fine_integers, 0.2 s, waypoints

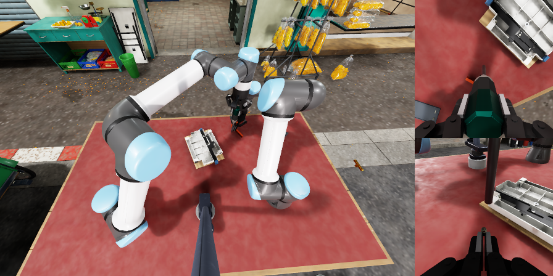R 488 -231 105, -79 45 -41, 48 88 3, 2. L 441 -196 318, -2 0 -100, 50 87 -1, 33. Camera -89 -5 852, 56 -4 -83, -6 -100 0
48848,-23128,10456,-4791,-19552,-3556,166,44071,-19573,31816,-8044,-30166,115,3304

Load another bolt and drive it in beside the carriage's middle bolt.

46850,-21519,10576,-5150,-19271,-3495,20,44081,-19549,31934,-8047,-30189,116,26
